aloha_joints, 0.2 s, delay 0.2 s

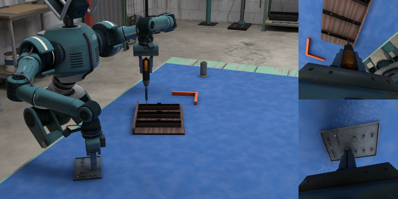R joints 84 50 -92 66 -91 82 146, 555 -390 15, 0 1 -100, -77 64 0, 2. L joints 108 40 -87 114 -71 98 27, 376 129 201, -1 1 -100, -76 -65 0, 32. Torso joints 270. Base. Camera 1478 -1224 747, -58 73 -37, 78 62 -1
[1.880, 0.690, -1.510, 1.993, -1.239, 1.714, 0.475, 0.29, 1.469, 0.875, -1.606, 1.155, -1.586, 1.436, 2.542, 0.02, 0.270, 0.000, 0.000, 0.000]

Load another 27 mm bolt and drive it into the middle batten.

[1.883, 0.692, -1.507, 1.994, -1.234, 1.718, 0.475, 0.00, 1.496, 0.881, -1.598, 1.167, -1.582, 1.469, 2.547, 0.00, 0.270, 0.000, 0.000, 0.000]
